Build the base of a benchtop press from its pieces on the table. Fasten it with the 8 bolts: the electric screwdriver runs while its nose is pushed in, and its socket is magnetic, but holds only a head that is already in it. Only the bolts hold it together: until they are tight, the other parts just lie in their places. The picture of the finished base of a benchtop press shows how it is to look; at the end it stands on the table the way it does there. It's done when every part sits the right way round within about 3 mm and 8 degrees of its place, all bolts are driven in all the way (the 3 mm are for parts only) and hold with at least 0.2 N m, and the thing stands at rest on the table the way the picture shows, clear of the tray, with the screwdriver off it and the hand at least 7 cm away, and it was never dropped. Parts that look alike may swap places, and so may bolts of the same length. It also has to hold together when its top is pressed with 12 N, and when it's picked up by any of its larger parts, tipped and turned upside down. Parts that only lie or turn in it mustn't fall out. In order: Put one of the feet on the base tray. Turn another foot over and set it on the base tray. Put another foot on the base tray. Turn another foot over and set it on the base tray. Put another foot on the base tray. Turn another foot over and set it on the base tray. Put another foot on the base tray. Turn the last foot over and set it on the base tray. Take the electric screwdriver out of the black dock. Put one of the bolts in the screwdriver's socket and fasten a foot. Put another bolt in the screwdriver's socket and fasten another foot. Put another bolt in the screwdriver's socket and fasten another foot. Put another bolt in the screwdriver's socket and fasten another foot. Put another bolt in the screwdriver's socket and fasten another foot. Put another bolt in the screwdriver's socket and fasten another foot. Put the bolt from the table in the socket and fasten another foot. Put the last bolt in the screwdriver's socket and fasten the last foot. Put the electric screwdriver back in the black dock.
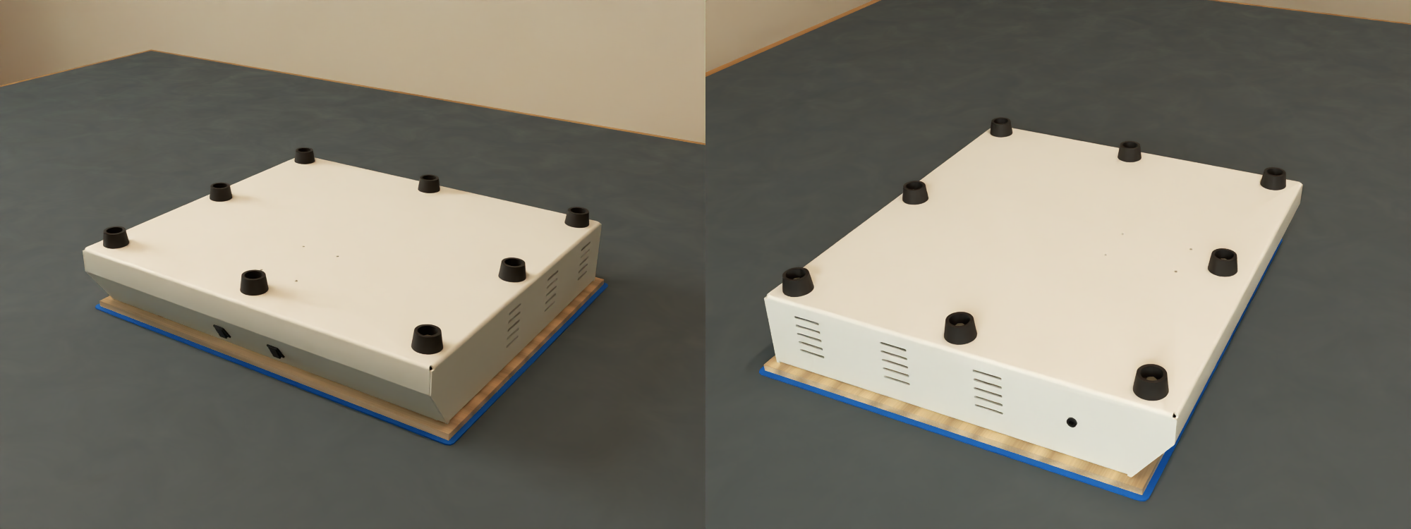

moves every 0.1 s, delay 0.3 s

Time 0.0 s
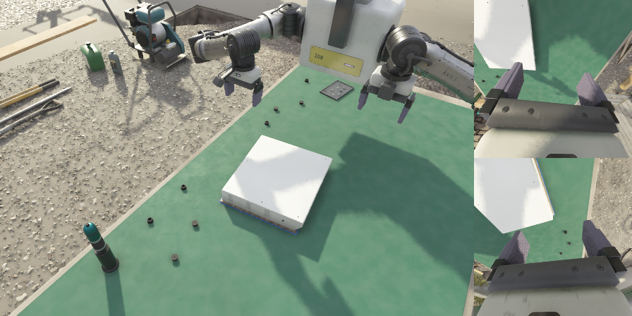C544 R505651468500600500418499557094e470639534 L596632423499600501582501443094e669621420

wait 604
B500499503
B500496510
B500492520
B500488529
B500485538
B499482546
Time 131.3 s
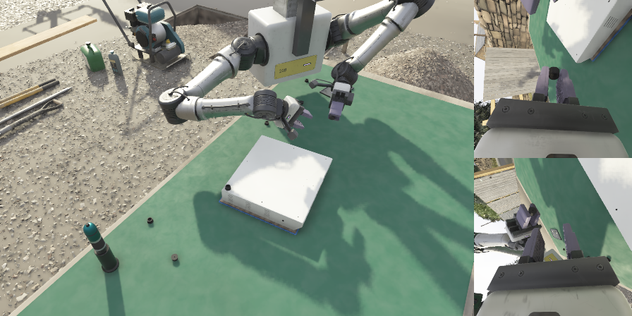C544 R559674469578557526446582484035e447668483 L585675474472540413508592539017e651599541

R490505493497502512500 L500506495509483500500
R489505492497502513500 L500506495509484500500
R489506493497503513500 L500506495508484500500
R490505493497503512500 L500506496508483501500e476498497
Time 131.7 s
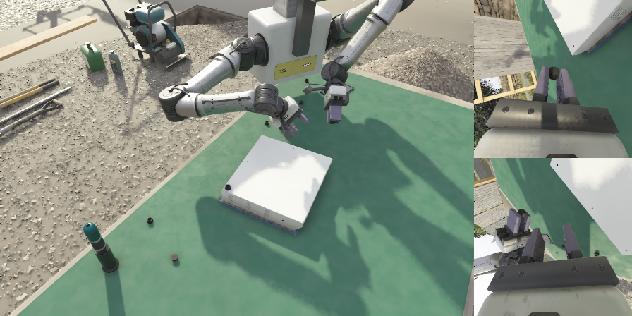C544 R555676466567571519431570483035e447665482 L585678472495551414498586551017e635593540

R490505493497502512500 L500506497508483501500e490506492
R489504493497502513500 L500507496508484502500
R489504492497503513500 L500506495508484502500e497511490
R489505493498503513500 L499506496508484503500e504516486
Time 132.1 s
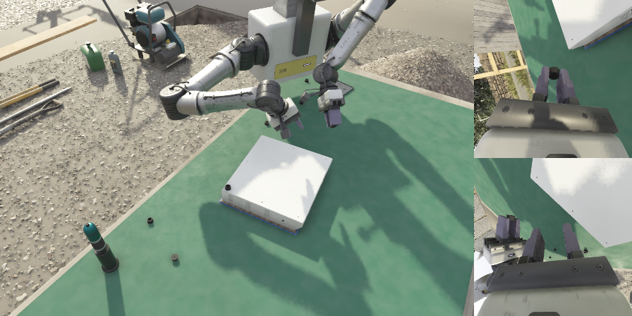C544 R550679463553584513418555483035e449662480 L585681470515561423482579559017e623591539

R489506493498503513500 L499506497508483504500
R489505493498503513500 L500506497507483504500e499514489
R489505493498503513500 L499506497507484504500e506520486
R489504493498502513500 L499506497506484505500
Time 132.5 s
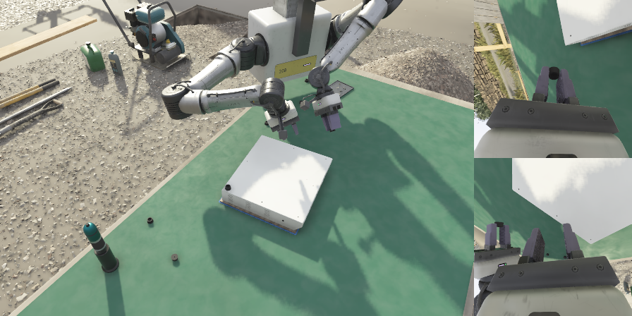C544 R545681460536593507408537485035e451660478 L585683468530571436464570562017e622596534

R489504493498502512500 L499505496506483506500
R490504493498503512500 L498506496506484506500
R491503494498503511500 L498506497505484506500
R493502496499502509500 L498506497505484506500
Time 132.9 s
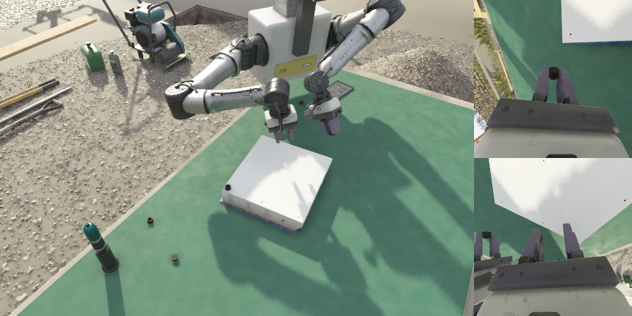C544 R540683456518598503402518487035e455658476 L585686467538579453444561557017e623603528

R494502497500501506500 L498505496505484507500
R496501497500501505500 L497506496505483507500
R497501498 L497506496504483507500
L497505496503484507500
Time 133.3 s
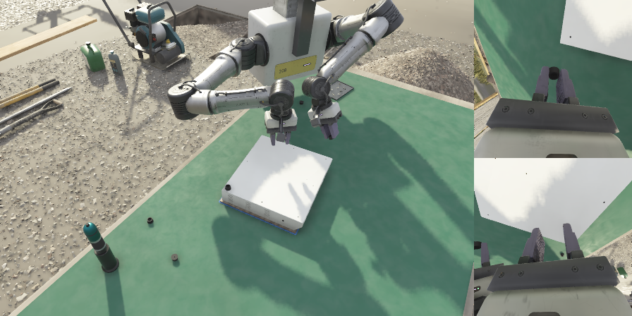C544 R536684454503600500400503491035e457657474 L584689465540587470426550545017e622609524

L497505496502484507500
L497505496502484508500e499510495
L496505496502484508500
L496505495501483508500
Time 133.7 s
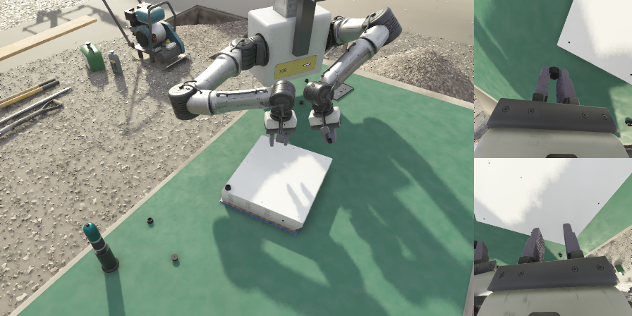C544 R535685453500600500400500492035e458657474 L582691463536592485412539526017e622616521

L496506495500483508500
L496505495499484508500
L496505496499484509500e504506498
L497505495499484509500
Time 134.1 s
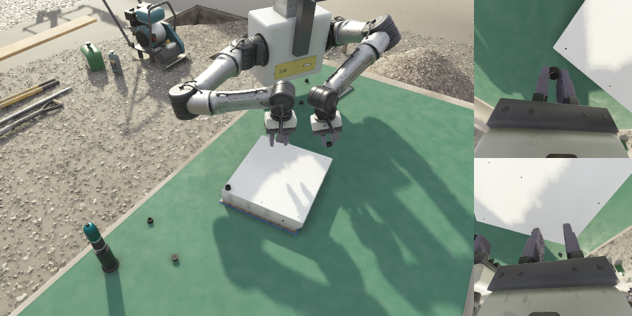C544 R535685453500600500400500491035e458657474 L581693461527596495404527503017e622620519

L497505495500484508500
L496505495500484508500
L496505495499485508500
L497504495499487507500e504503499
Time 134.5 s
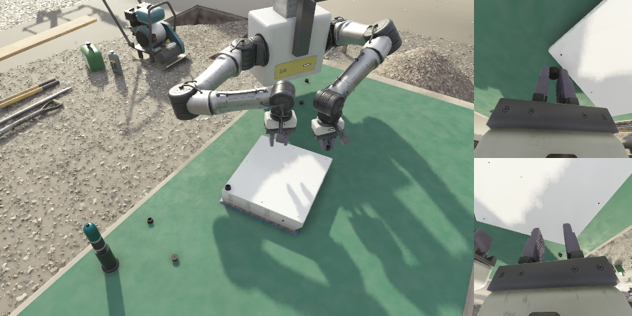C544 R535685453500600500400500491035e458657474 L579696459515599499403514479017e624624518

L497503497500490505500
L498502498500493504500
L499502499500495503500
hold
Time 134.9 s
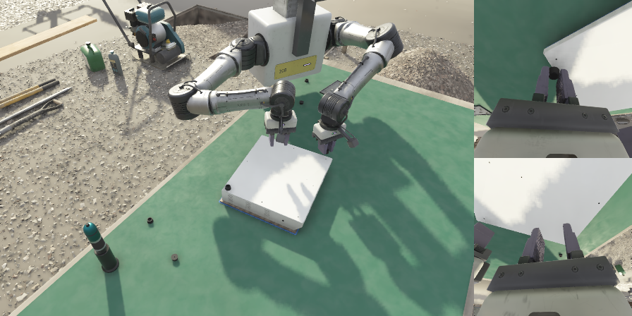C544 R535685453500600500400500491035e458657474 L578697457504600500409504458017e627627517

hold
hold
hold
hold
hold
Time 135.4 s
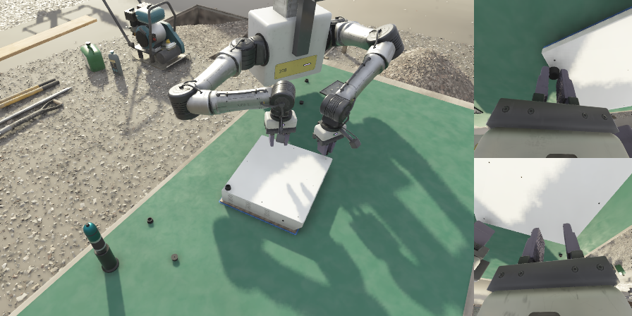C544 R535685453500600500400500491035e458657474 L577698457501600500412501453017e627628517

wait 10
L501504497
L502509494
L502511494
L501510497
L500509499
L500506500
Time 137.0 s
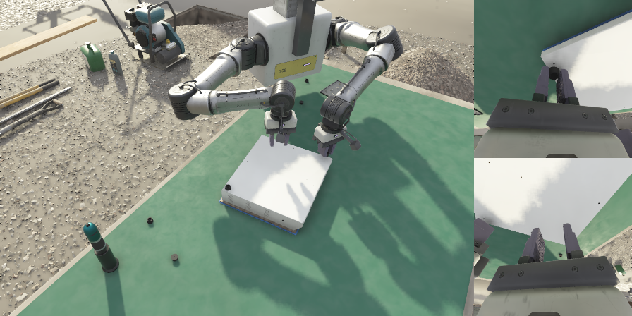C544 R535685453500600500400500491035e458657474 L578700455501600500412501453017e627630516

L500503500
hold
hold
hold
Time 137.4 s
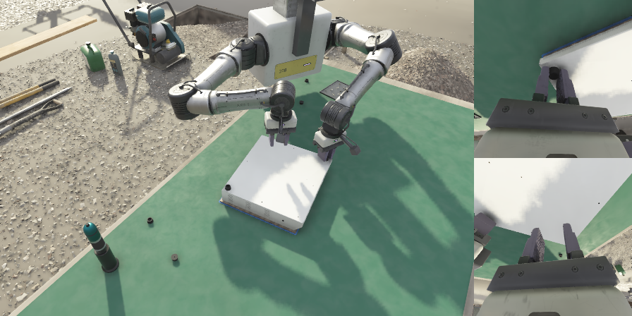C544 R535685453500600500400500491035e458657474 L578703455501600500412501453017e627632515

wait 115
L500502501500500500515
L500502501500500500513
hold
hold
hold
L500501500
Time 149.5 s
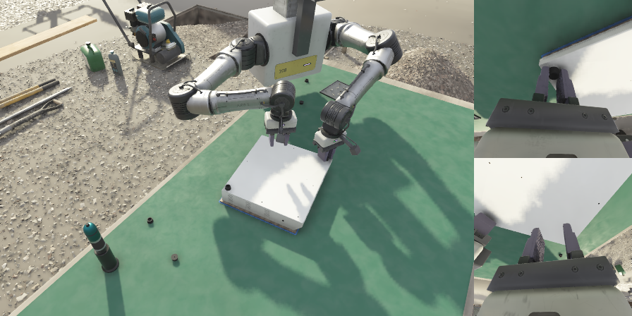C544 R535685453500600500400500491035e458657474 L578703454500600500412500453017e627632515

R499500499 L500498499
R495501497499501501500 L500490500
R489503494499502501500 L501482501500499500500e500487504
R483504492499504500500 L508478502500496500500
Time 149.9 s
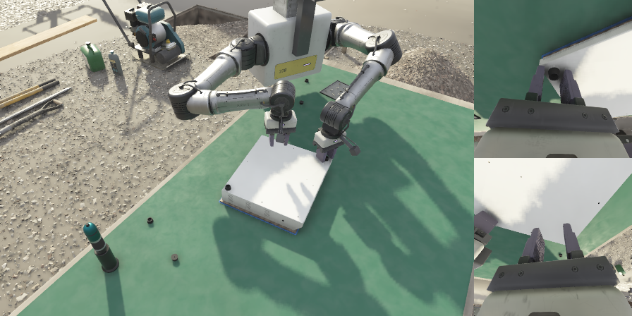C544 R535685453500600500400500491035e458657474 L578704455500600500412500453030e627633515

R477505489498505500500 L517478504500492500500
R472506486498506500500 L528485507500487500500
R469508484498507500500 L536493509500484500500e526485512
R467508483498507501500 L539497510500482500500
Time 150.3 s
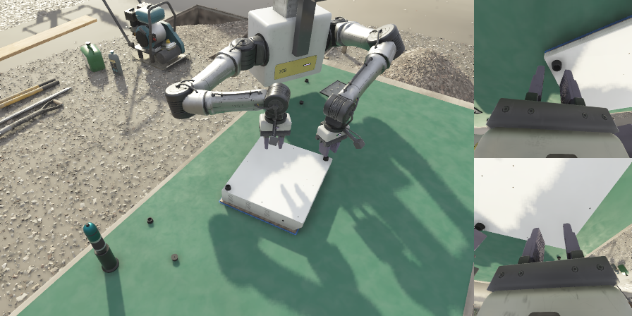C544 R529686450499600499400499496035e455657476 L580696455500600500414500449030e628628517

R465508482497507501500e482498515 L539497510500481500500
R465508481497508501500 L538497511501481500500
R465508481497508501500 L536497512501482500500e524488515
R465509482498507501500 L536498513500482500500
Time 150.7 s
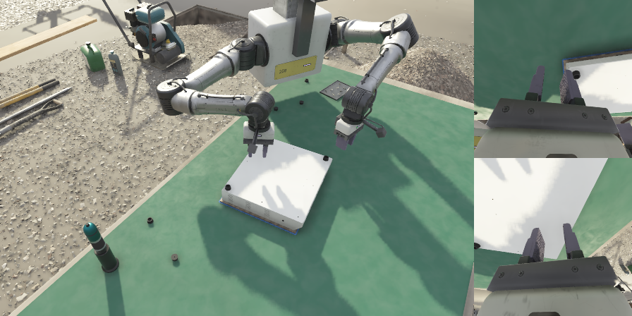C544 R516689442498600496400499506035e446658482 L596693460500600499429500429030e639622522

R464509482498508501500 L536497514500482499500
R465508482497508501500 L535497515501482500500
R465507481497508501500 L534497515500482500500e527498518
R465508482497508501500 L533497516500482500500
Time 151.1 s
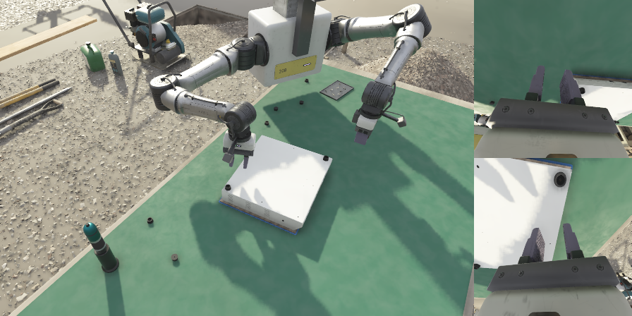C544 R500693434497600492402498518035e439658488 L612692465500600500452500412030e651616530

R465509482497507501500 L532497517501482500500e527500521
R465508482497507501500 L532497518501482500500e528502521
R465508482498508501500 L531498519500482500500
R465508481498508501500 L530498520500481499500e527503524
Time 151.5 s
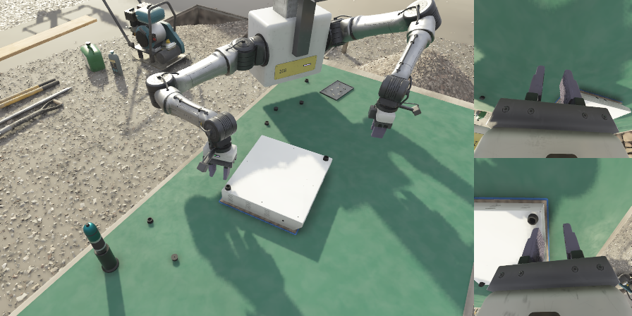C544 R485697426494599489405498530035e435659493 L627690473500600500478500402030e663615538

R466508482497507501500 L528498521500481500500
R465507482497508501500 L527498521500482500500e523504525
R465507482497508501500 L526497522501482500500e523508526
R465508482497508502500 L525497523501482500500
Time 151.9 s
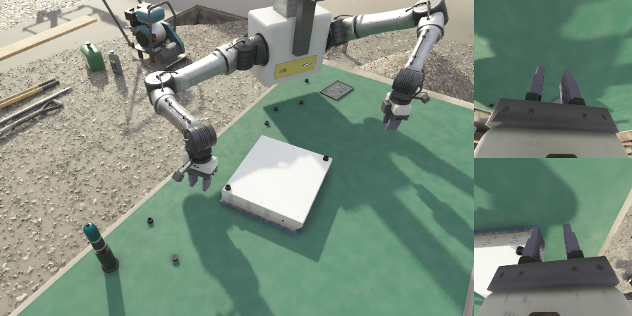C544 R469700417492599486409498541035e433659495 L640689481500600500507500400030e675615549

R465508482497507502500 L524497523500482500500e521506528
R465507482498507501500 L523497524500482500500e522509529
R466507482498508501500 L523497525501482500500
R468507482497507501500 L521497525501482500500
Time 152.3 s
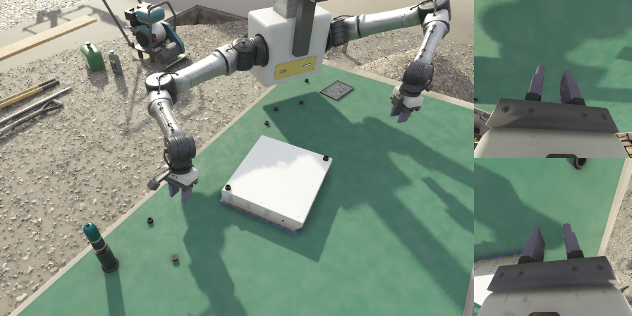C544 R454704409488598484414498551035e434660495 L651688492500600500534500406030e684618561

R470507483497507501500 L520497525500481500500e517511530
R474506487498506501500 L519497526500482500500
R479505489499504502500 L519498526500482500500
R485504492499503501500 L516498522501484500500
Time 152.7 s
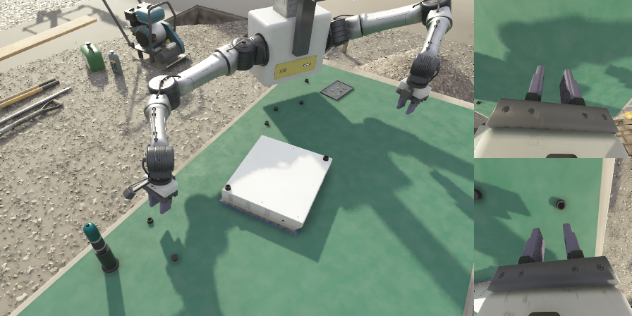C544 R439707401486597482420500561035e437661491 L661686503500600500559501419030e692620574

R490502494499502501500 L513498518501487500500e507509521
R495501497499501501500e502498497 L510498513500491500500
L507499509500494500500e505509511
hold
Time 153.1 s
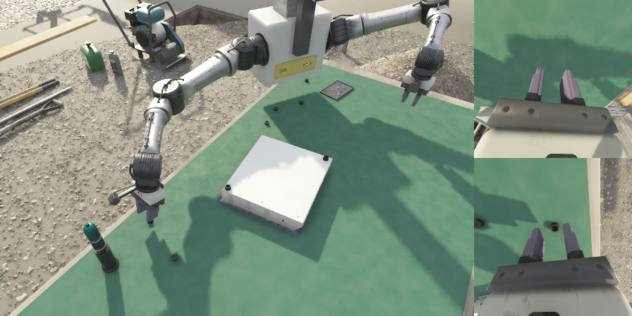C544 R430709396483597481424500566035e441662487 L668685513499600501577501437030e698624587

hold
L500499500
L500500500500499500500
R500500500
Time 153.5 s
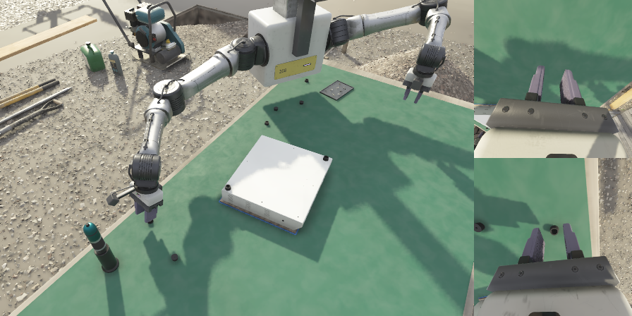C544 R430709396482597481425499566035e441662487 L671685517499600500582501443030e700628592

hold
hold
hold
hold
hold
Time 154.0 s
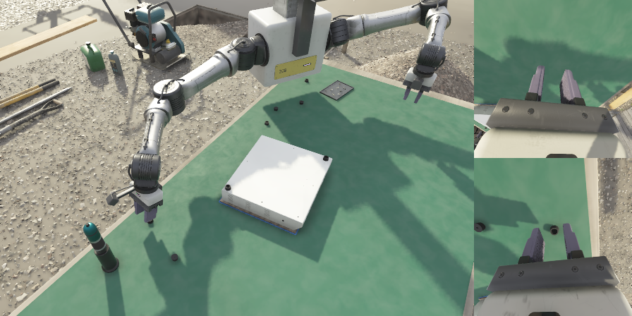C544 R430709396482597481425499566035e441662487 L671685517499600500582501443030e700628592

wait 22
R500503500
R499509500
R499514499
R500516499
R501515500
R500512500
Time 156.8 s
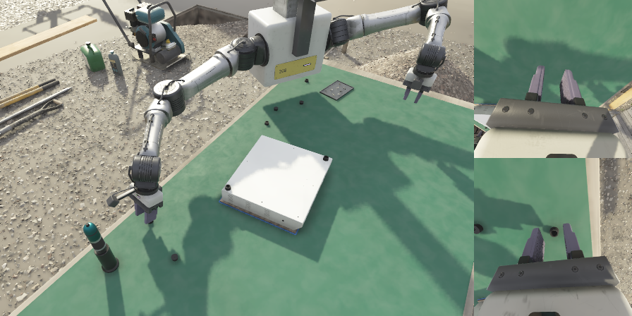C544 R429712396482597481425499566035e441663487 L671685517499600500582501443030e700628592

R500507500
hold
hold
R500500500500500500465
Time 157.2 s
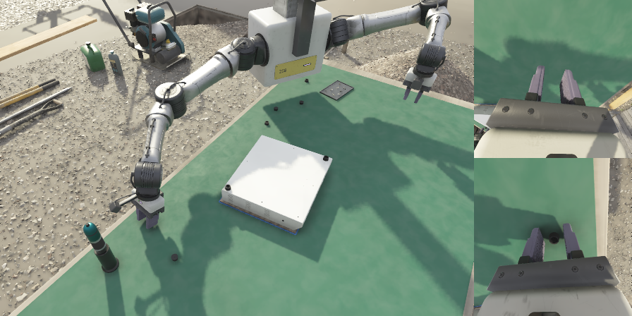C544 R429718396482597481425499566035e442665486 L671685517499600500582501443030e700628592

hold
hold
hold
hold
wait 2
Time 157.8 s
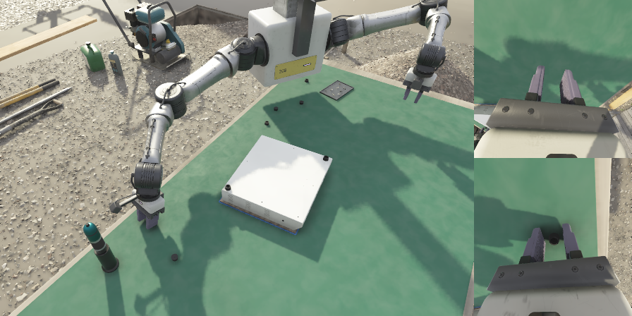C544 R430718396482597481425499566028e442665486 L671685517499600500582501443030e700628592

hold
R500498500
R500491500
R502483499
R512479496500497500500e501490498
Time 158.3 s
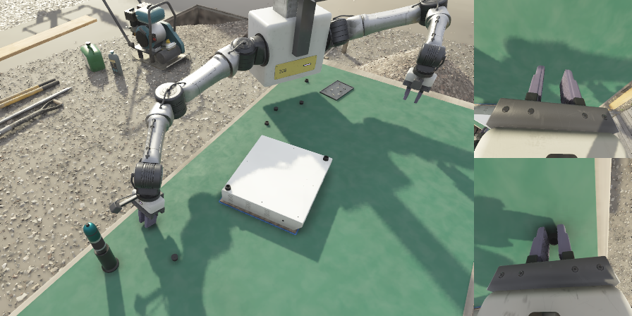C544 R430718396482597481425499566018e442665486 L671685517499600500582501443030e700628592

R524477492500494500500
R536477487500492500500
R543479485500490500500
R546479484501489500500
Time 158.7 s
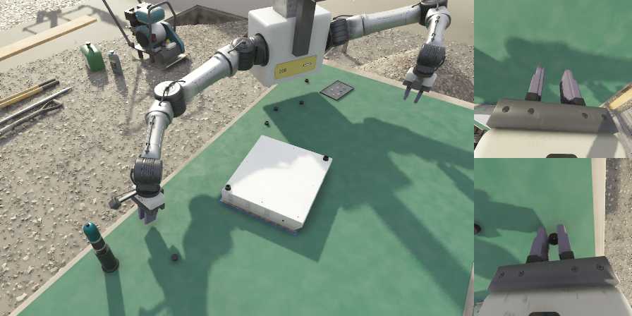C544 R432712395483596480424500565018e442663486 L670685517499600500582501443030e700627592

R547481484500489500500
R549485485500489500500
R550489487500488500500
R551494489500488500500e521496486
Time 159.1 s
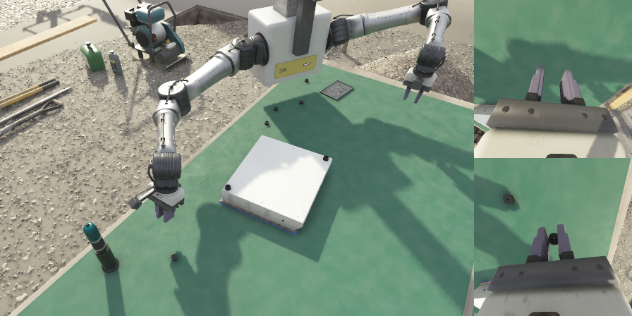C544 R449702389486597478415499553018e448660481 L671685517499600501582501443030e700627592

R551497490500488499500 Le500503500
R551499492500488499500e521499488
R552501495500488500500
R553500497500488500500
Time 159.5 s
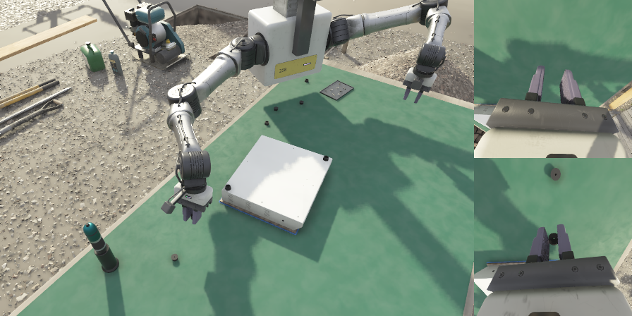C544 R471697384490597476407499537018e457659475 L671685517499600500582501443030e700627592

R553501498500488500500
R552500500500488500500
R552500502500488500500
R551500503500488500500e522498492
